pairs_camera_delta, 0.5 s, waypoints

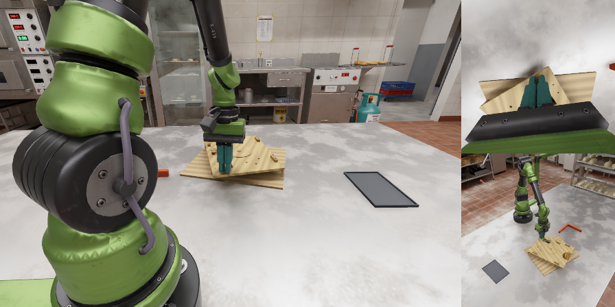R -14 34 550, 0 93 37, -98 -7 16, 6. Camera 314, -1 -90 -43

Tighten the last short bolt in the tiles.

position x=-4 y=+1 z=+3 rotation rx=+0.6 ry=+19.4 rz=+9.1 grip=-1
